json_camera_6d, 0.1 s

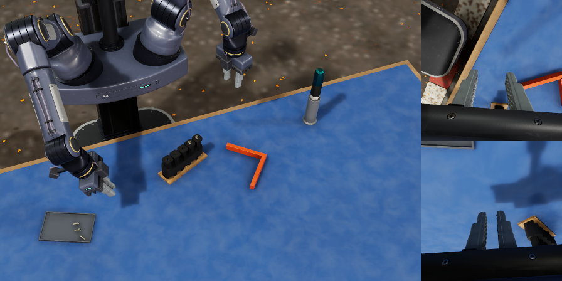R -285 139 1657, 42 52 74, -11 -78 61, 13. L 69 -191 1841, -1 63 77, 70 55 -45, 38. Base. Camera 1469, 1 -64 -77
{"right": {"position": [-0.285, 0.139, 1.657], "rotation": [-0.901, 0.338, 0.273, -0.110, -0.785, 0.610], "gripper": 0.013}, "left": {"position": [0.069, -0.191, 1.841], "rotation": [0.711, -0.540, 0.450, 0.703, 0.555, -0.445], "gripper": 0.038}, "base": [0.000, 0.000, 0.000]}

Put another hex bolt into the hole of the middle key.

{"right": {"position": [-0.320, 0.179, 1.650], "rotation": [-0.977, 0.197, 0.080, -0.105, -0.776, 0.622], "gripper": 0.013}, "left": {"position": [0.069, -0.191, 1.841], "rotation": [0.711, -0.540, 0.450, 0.703, 0.552, -0.449], "gripper": 0.038}, "base": [0.000, 0.000, 0.000]}
